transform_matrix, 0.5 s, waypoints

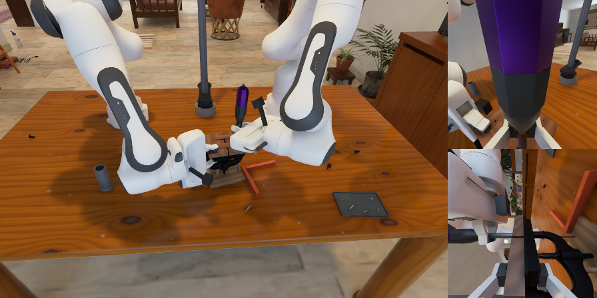R 480 23 133, -40 92 0, 0 0 -100, 34. L 441 101 208, -64 -76 -10, -75 65 -11, 10. Camera 1118 3 669, -78 6 -63, 7 100 1
right matrix: 0.915 0.000 -0.403 0.480 0.403 -0.005 0.915 0.023 -0.002 -1.000 -0.004 0.133; gripper: 0.034
left matrix: -0.154 -0.754 -0.638 0.441 -0.006 0.647 -0.763 0.101 0.988 -0.114 -0.104 0.208; gripper: 0.010

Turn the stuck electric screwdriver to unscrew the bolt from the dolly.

right matrix: 0.916 -0.005 -0.400 0.479 0.400 0.000 0.916 0.024 -0.005 -1.000 0.002 0.133; gripper: 0.049
left matrix: -0.152 -0.753 -0.640 0.441 -0.008 0.648 -0.761 0.102 0.988 -0.111 -0.105 0.208; gripper: 0.000
